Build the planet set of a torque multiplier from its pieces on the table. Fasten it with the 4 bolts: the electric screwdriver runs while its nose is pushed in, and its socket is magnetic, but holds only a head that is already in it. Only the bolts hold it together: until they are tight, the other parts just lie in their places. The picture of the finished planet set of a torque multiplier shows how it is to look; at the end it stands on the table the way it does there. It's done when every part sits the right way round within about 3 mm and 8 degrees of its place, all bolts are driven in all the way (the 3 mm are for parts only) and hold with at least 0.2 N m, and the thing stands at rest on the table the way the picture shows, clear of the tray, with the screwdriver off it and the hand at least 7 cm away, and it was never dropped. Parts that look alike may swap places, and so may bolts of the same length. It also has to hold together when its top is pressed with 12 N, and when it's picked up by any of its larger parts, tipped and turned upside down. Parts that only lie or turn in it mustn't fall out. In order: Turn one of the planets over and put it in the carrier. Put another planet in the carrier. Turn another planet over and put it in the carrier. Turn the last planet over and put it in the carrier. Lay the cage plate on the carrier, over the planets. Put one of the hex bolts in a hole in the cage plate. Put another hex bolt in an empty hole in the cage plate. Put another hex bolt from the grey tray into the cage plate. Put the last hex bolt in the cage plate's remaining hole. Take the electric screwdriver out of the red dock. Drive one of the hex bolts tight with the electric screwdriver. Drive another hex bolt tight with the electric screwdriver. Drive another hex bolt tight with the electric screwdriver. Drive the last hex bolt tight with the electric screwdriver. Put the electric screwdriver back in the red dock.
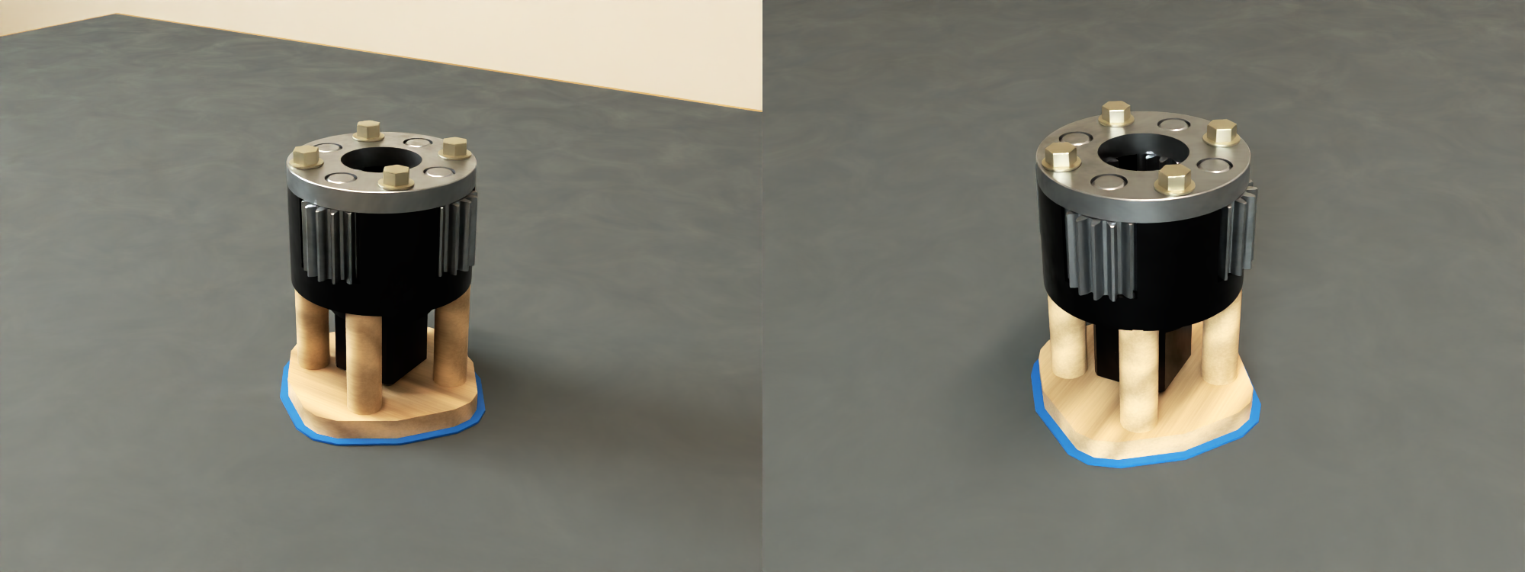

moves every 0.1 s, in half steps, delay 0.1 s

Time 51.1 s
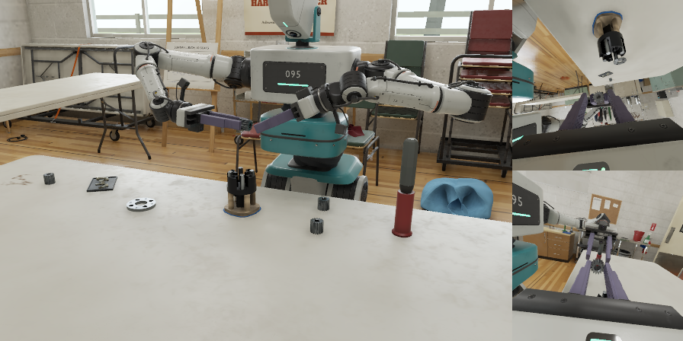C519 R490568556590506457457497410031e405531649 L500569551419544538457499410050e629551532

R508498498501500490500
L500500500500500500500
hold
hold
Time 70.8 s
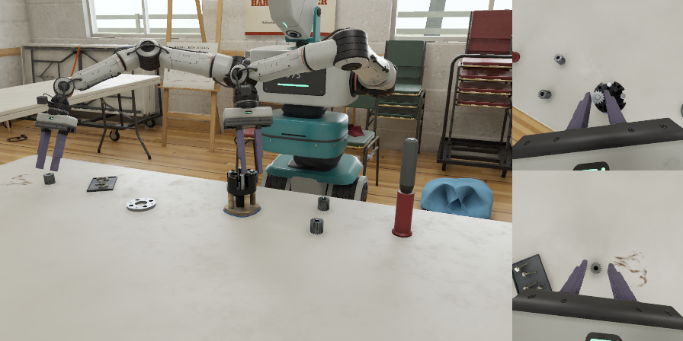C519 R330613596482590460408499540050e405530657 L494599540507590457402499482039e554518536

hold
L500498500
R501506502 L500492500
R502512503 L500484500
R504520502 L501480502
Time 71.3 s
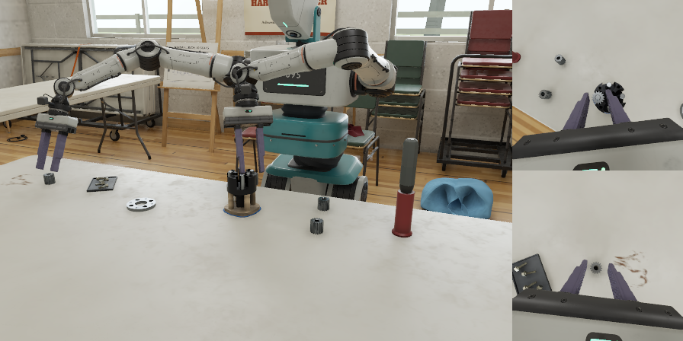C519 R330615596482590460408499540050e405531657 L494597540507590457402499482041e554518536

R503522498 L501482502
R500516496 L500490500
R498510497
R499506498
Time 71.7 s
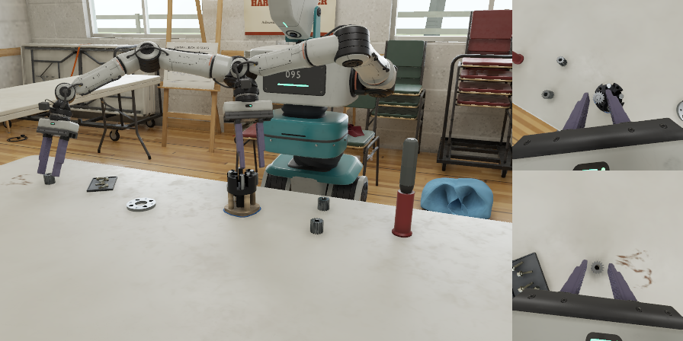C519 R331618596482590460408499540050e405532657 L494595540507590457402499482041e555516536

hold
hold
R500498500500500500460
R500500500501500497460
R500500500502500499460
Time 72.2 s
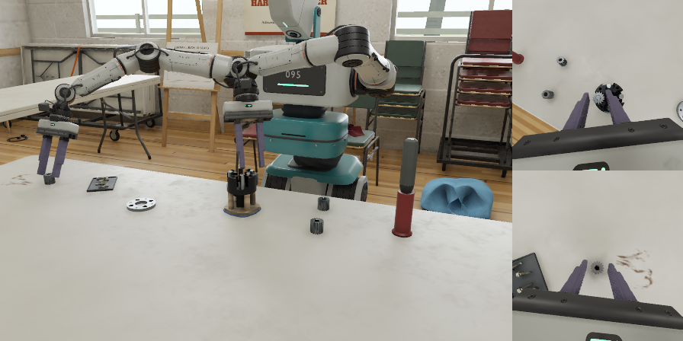C519 R331618596482590460408500540050e405533656 L494595540507590457402499482041e555516536

R500500500500500500500
R500500500498500501460
R500500500500500500468
hold
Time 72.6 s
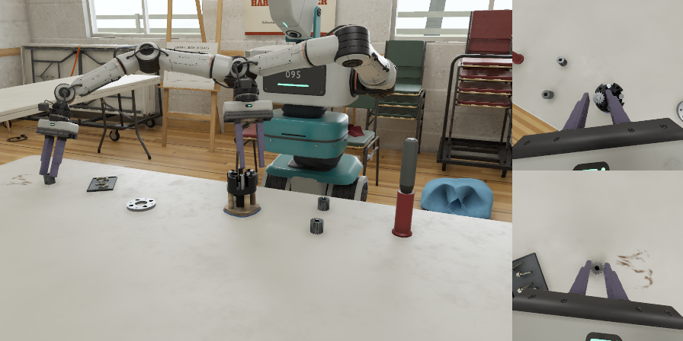C519 R331618596482590460408500540032e405533656 L494595540507590457402499482041e555516536

hold
hold
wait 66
R500498500 L500498500502504499500
R500488500 L503494498503512498500
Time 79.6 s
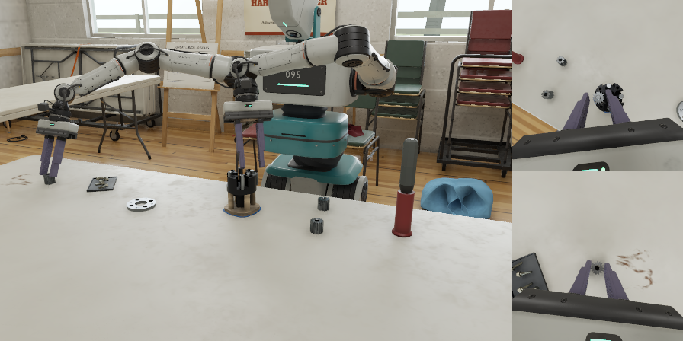C519 R331618596482590460408500540031e405532656 L494595540507590457402499482041e555516536

R506476499500498500500 L511492498509522495510
R522466494500494500500 L525488499514540492500e550494479
R538462486500494500500 L542488500518556491500
R557464479500492500500e511472540 L556492499520566490500
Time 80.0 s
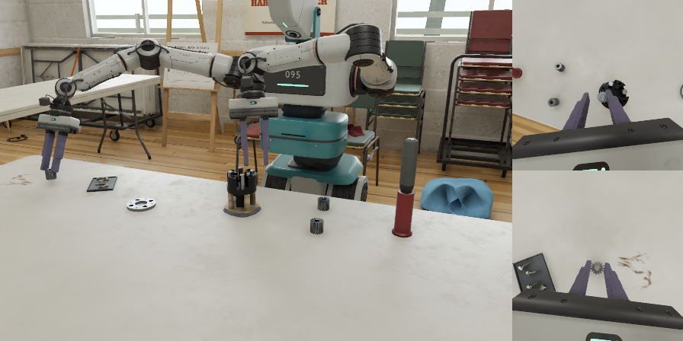C519 R335612594483590460407500537031e406528660 L499592540500593465401505512041e566516531

R572470472502492499500 L564500498520572490500
R582478466502492499500 L570508500519576493500
R590478464500492500500 L574516499518580496500
R596480462499490498500 L572524499515582498500e622542489
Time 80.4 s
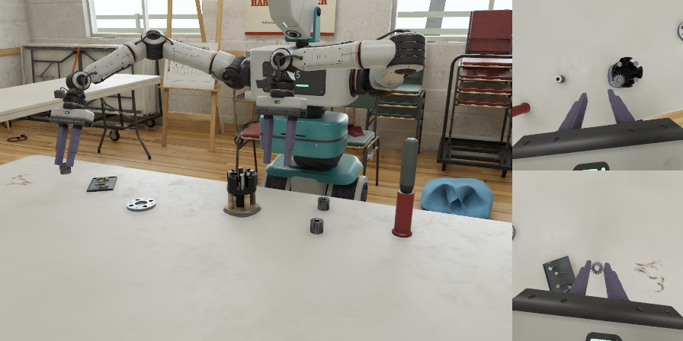C519 R353607587485590459405499532031e410520667 L515593540489598481424504565051e592523525

R598482461501490497500 L569530498513582502500
R598484464502492499500 L567536499510582505500
R597482467500492500500 L567538499510582508500
R591482468499490498500 L564536501507578512500
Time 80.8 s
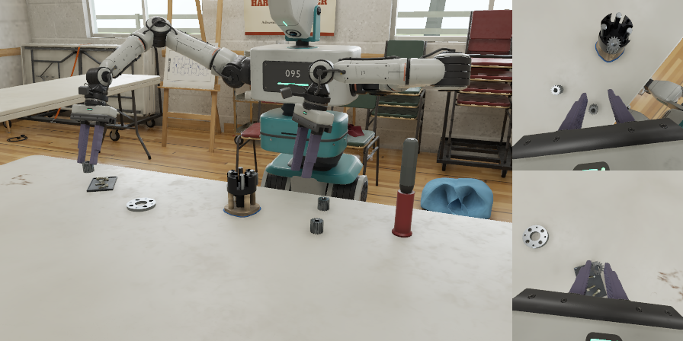C519 R374603579488590459403499526031e414509667 L530601539479598500477495597051e618534527

R586484469501490497500 L558534502505576516500
R590484467501492497500 L550536502503578520500
R596482465500492500500 L540536501500576523500
R598480461500490500500 L523532503498568524500e537520527
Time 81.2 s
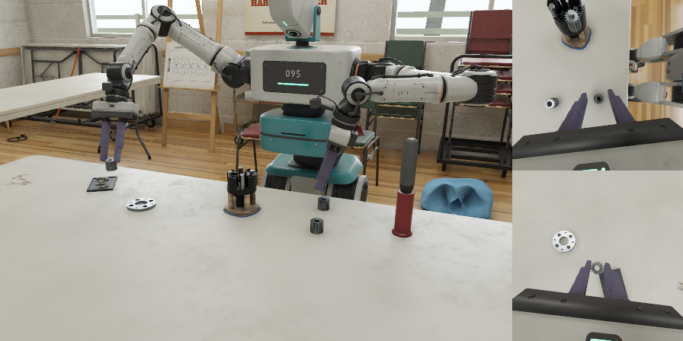C519 R394599572491590458402499519031e419499662 L541609540470594517535494594051e636544536

R597480460499490498500e524464467 L508526502499556522500
R597484460499492498500e515484475 L499518503499538514500
R598486461499492498500e504498479 L497510502498520508500
R596482462499490498500e496502479 L498504501498508504500
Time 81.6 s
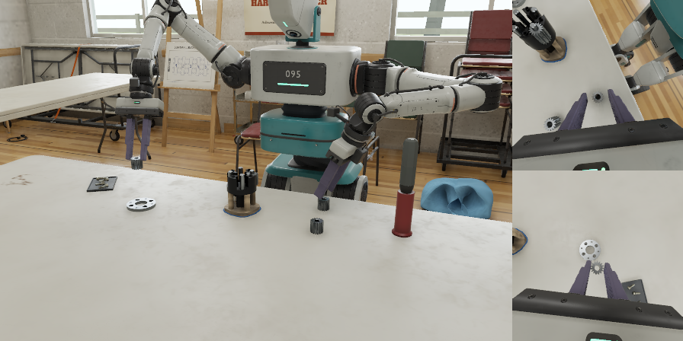C519 R413596564493590458401499514031e423494656 L542613540466590527561500579051e638546538

R593482464499490498500e493508476
R590484467499492498500e490514476 L500500500
R588486468499492498500e488516470
R590482467499492498500e489516462
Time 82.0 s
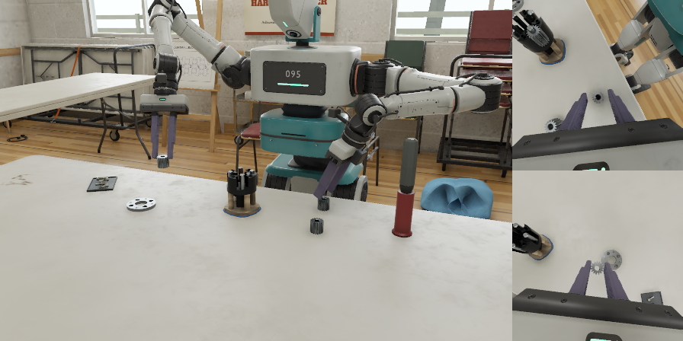C519 R434592556496590458400499507031e422494650 L542613540465590527562501578051e638547538

R593480464499490498500e492516453
R595482463500490500500e496516444
R595484463499492498500e499516437
R594482462499492498500e503518435
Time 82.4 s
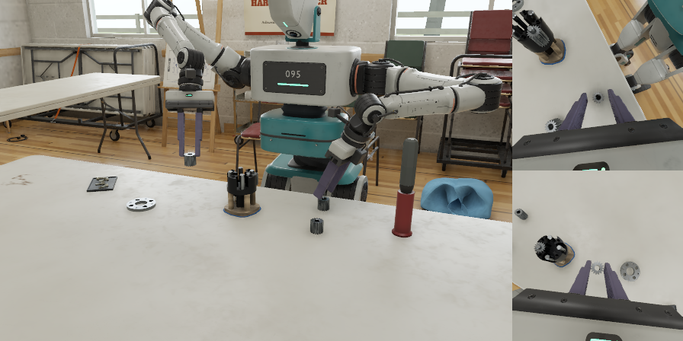C519 R457588548499591458400499500031e422498636 L542613540465590526562501578051e638546538

R589482462497490499500e506522433
R583488468497490499500e508524436
R572496472499492498500e508524444
R555506478499492498500e498542450
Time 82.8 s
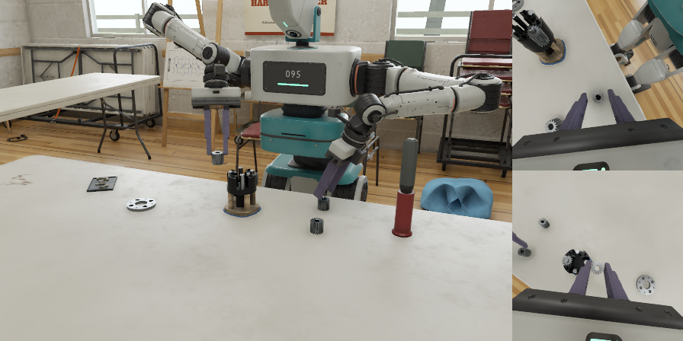C519 R475586540502590457400499494031e424502621 L542613540465590526562501578051e638547538

R536512485499492498500e485554460
R519514493e486540478
R508512498497498499500
hold
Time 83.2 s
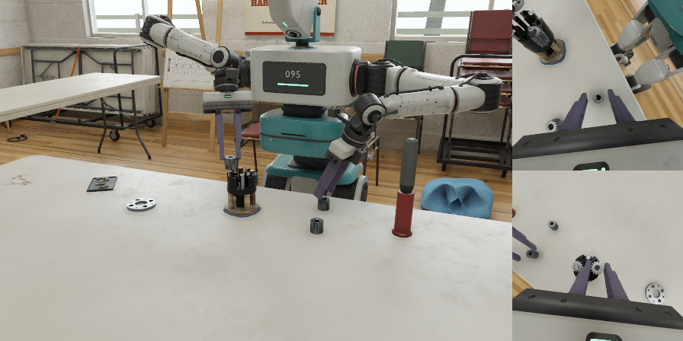C519 R480588538504590457400500490031e422510616 L542613540465590526562501578051e638547538

hold
hold
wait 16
R498500501
R498504501
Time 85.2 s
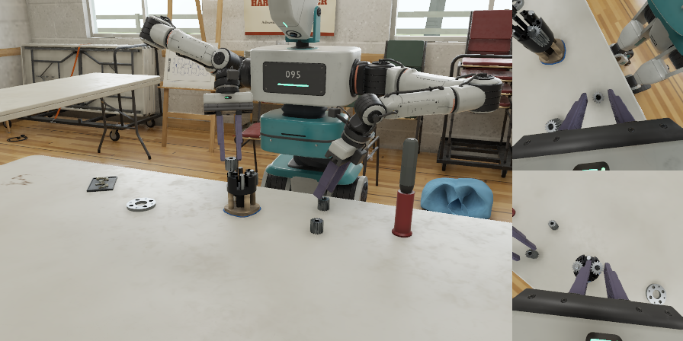C519 R480589538504590456401500490031e422510616 L542613540465590526562501578051e638547538

R498506501
R498508501
R498510501
R498510501
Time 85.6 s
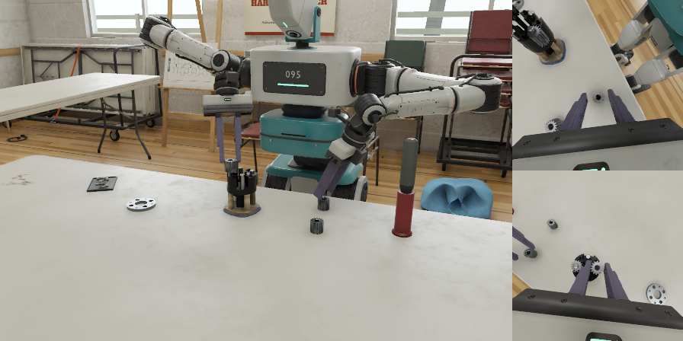C519 R480591539504590456401500490031e421511615 L542613540465590526562501578051e638547538

R498510501
R500510500
R501510502
R501510502
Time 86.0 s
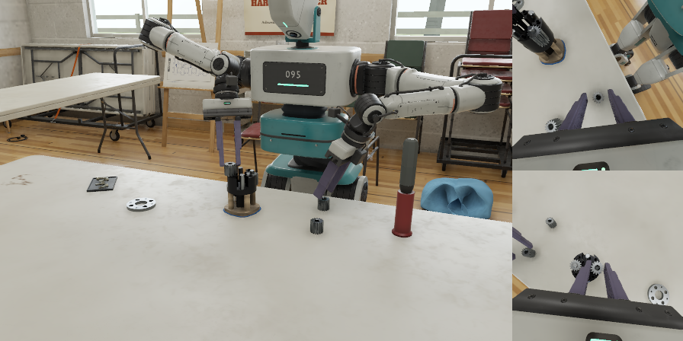C519 R480593539504590456401500490031e421512615 L542613540465590526562501578051e638547538

R501510502e495512496
R499512503
R499512503
R501512502
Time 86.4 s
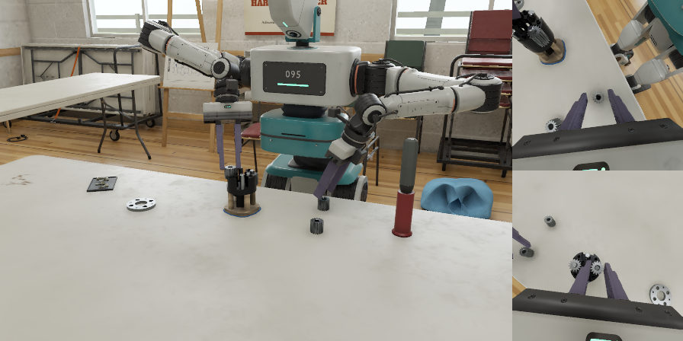C519 R480595539504590456401500490031e421514614 L542613540465590526562501578051e638547538

R501512502
R499510503
R499508503
hold
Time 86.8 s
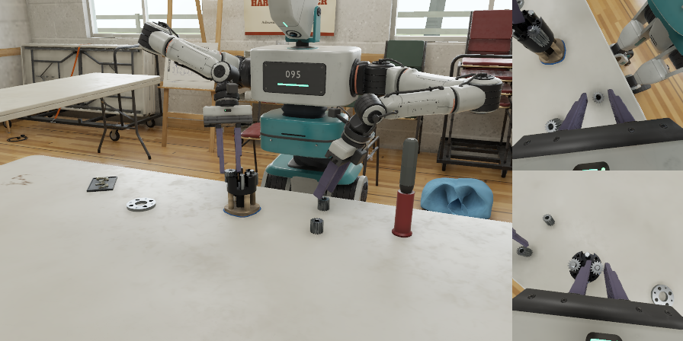C519 R480598539504590456401500490031e421515614 L542613540465590526562501578051e638547538

hold
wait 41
R501500502502500499514
R501500502502500499509
hold
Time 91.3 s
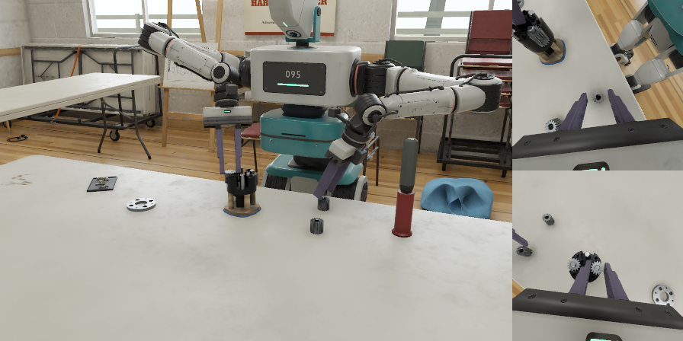C519 R480598539505590456401500490031e421515613 L542613540465590526562501578051e638547538

hold
hold
hold
R499498498 L500502500
R499490498 L502508499
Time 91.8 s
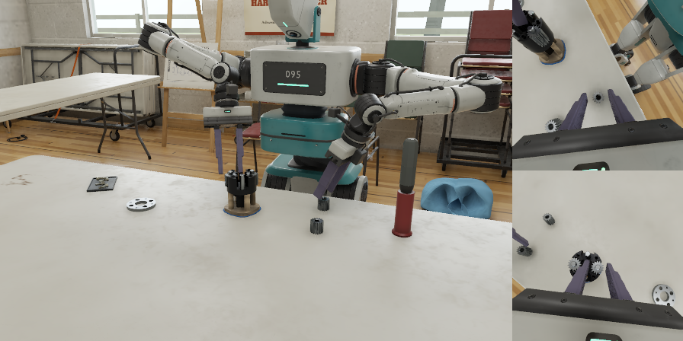C519 R480598539505590457401500490040e421515613 L542613540465590526562501578051e638547538

R500482500e498498504 L502516499
R500480500 L502522499
R500486500 L498524501
R499492498 L497520502
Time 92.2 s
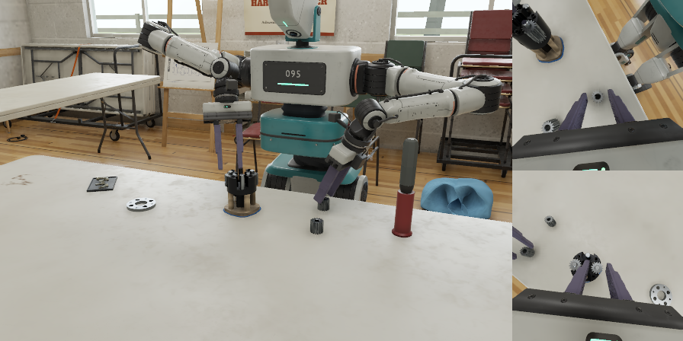C519 R480594539505590457401500490040e420514614 L542618540466590527562501578051e638548538

L497510502
L498504501
L500502500
hold
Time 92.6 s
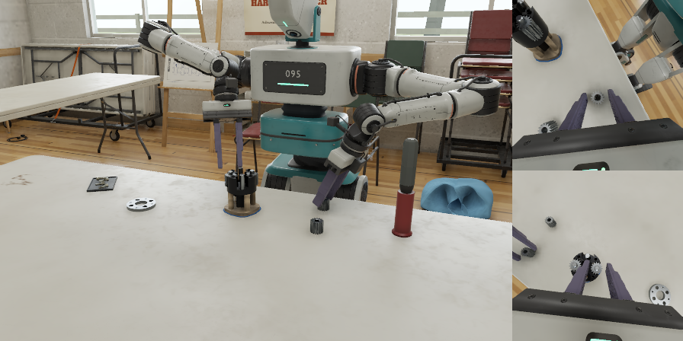C519 R480594539505590457401500490040e420514614 L542619540465590526562501578051e637548538

L500500500502500499460
L500500500502500499460
L500500500500500500460
hold
hold
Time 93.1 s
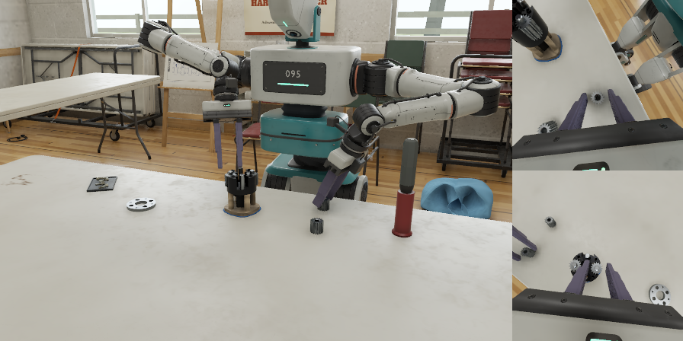C519 R480594539505590457401500490040e420514614 L542619540466590527562500578047e637548537

L500500500500500500464
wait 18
R501498502
R501490502499494498500 L500492500504492500500
R499476503495486496510e489494528 L500484500508480498500
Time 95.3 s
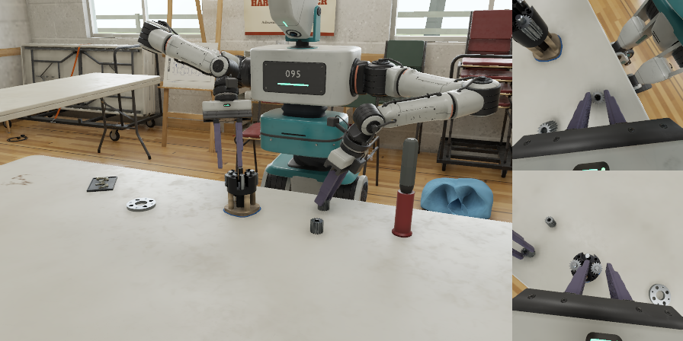C519 R480594539505590457401500490040e420513615 L542619540466590527562500578031e637548537

R497456507492474491500e479486555 L496468500517464497500
R499436514490464483500e471488576 L488454500527448495500
R501418521485456479500e466500591 L477444497537434492500
R500408523480450479500e468514590 L468440498543428490500
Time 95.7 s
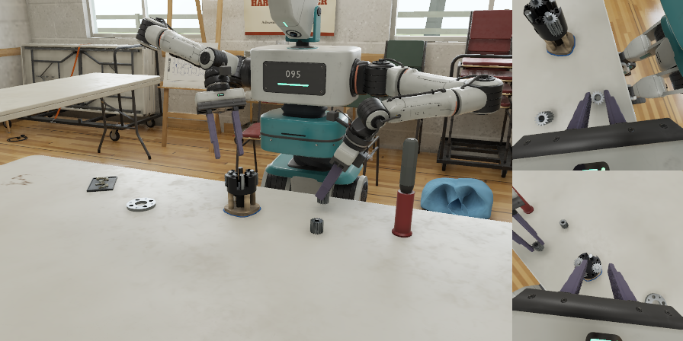C519 R479584540519587454404506472050e416511626 L541613540460587529539488591031e639547539

R499408522478450479500e472522578 L461440498543430490500e494482494
R501416521476452480500e478524560 L458442497543432490500
R508432514473452479500e484526540 L457442495547432488500
R519446505469454477500e487528517 L458440497553430487500
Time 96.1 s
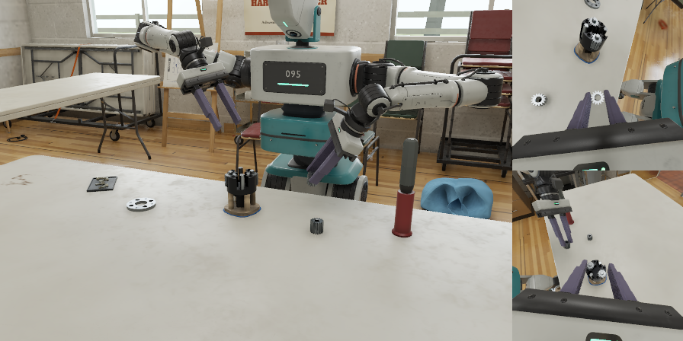C519 R479565545549573453423513438050e410515643 L532600540450581532487456589031e638543538

R531466493468458478500e490530495 L456438497555430487500
R536484485466462479500e493528476 L453438496555432487500
R533496485473470483500 L453440496560436487500
R523500488481480488500e498514478 L454438493562438486500
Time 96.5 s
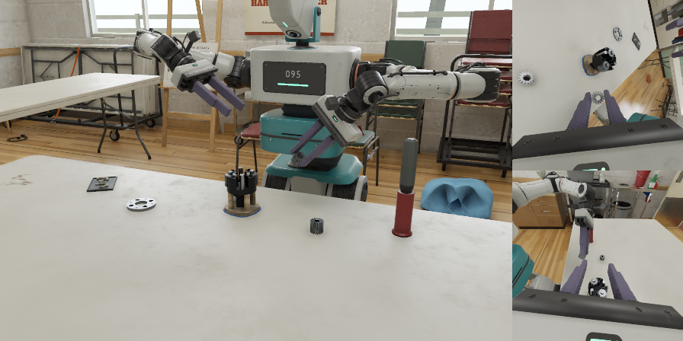C519 R486557544576550459450504413050e408523641 L521584539439571535440430538031e634539535

R513500494489490493500 L456438494563438485500
Re503494498 L456438497563440485500
L457440498564446487500e484478493
L458442497564450487500
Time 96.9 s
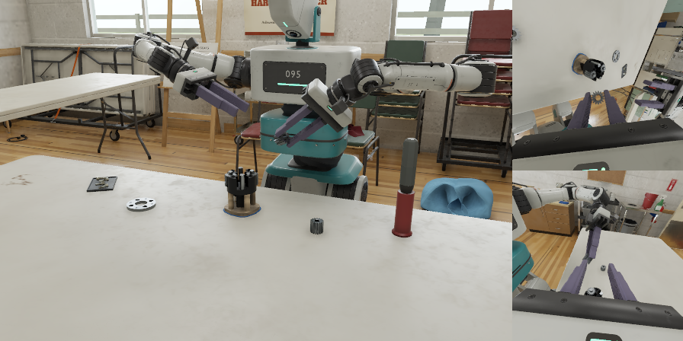C519 R488556543581544461456500410050e408522640 L511571538430561537429435473031e630535533

R501502502 L458444497566450486500
L458446500570452483500
L461458501568456484500
L465472500560462487500e487512489
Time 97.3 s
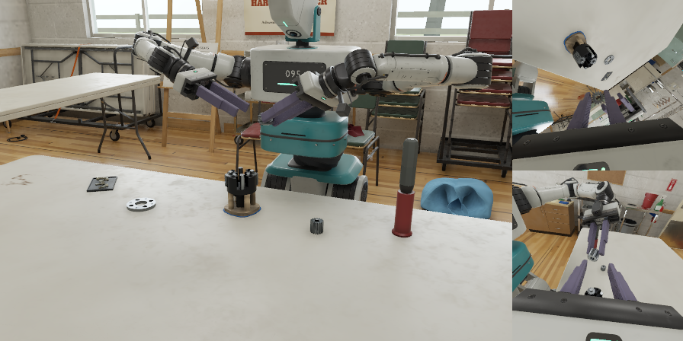C519 R488557543581544461456500410050e408522640 L503560538424552538440465428031e627531532

L476486503543474490500
L486496504527484495500
L493500504515492498500
hold
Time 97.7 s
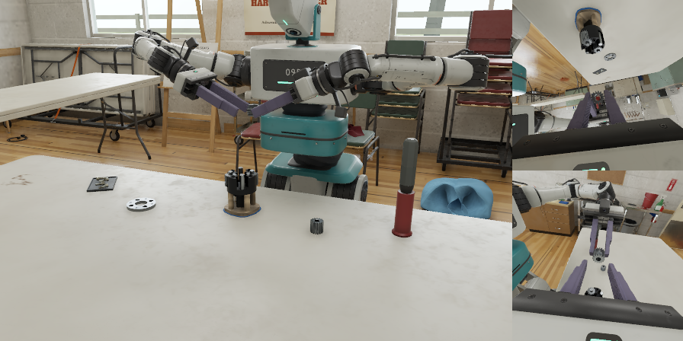C519 R488557543581544461456500410050e408521640 L497556538419544538457499410031e624533530

hold
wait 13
R502500499
R507498496
R513496494e507486489
